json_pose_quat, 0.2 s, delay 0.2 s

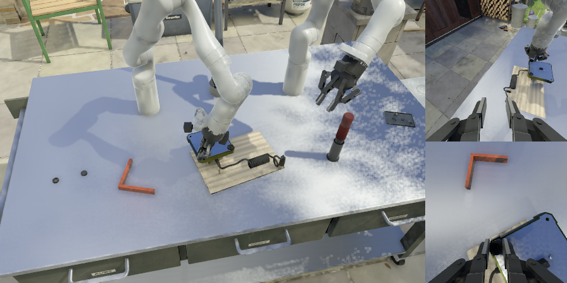R 456 -164 125, -9 -33 -94, -97 26 0, 22. L 502 225 331, 35 -62 -70, -87 -50 0, 33. Camera 1248 -285 1064, -66 13 -74, 20 98 0
{"right": {"position": [0.456, -0.164, 0.125], "rotation": [0.138, 0.600, -0.780, 0.107], "gripper": 0.022}, "left": {"position": [0.502, 0.225, 0.331], "rotation": [0.192, 0.799, -0.463, 0.333], "gripper": 0.033}}

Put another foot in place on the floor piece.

{"right": {"position": [0.456, -0.164, 0.124], "rotation": [0.138, 0.601, -0.780, 0.106], "gripper": 0.037}}
